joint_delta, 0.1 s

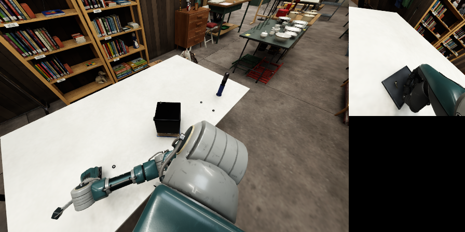R joints 18 6 -48 89 -21 -82 70, 510 18 11, 6 -3 -100, 93 -35 7, 0, tips 18 38 106, 19 53 108, 7 43 71, -10 40 63, -21 39 57. Torso joints 760. Base. Head -64 52. Camera 86 -69 714, 27 -55 -79, -90 -44 0

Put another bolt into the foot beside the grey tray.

R501501502512502489494500t500502499i500499499m500500498r500501498l500501498 B500500500
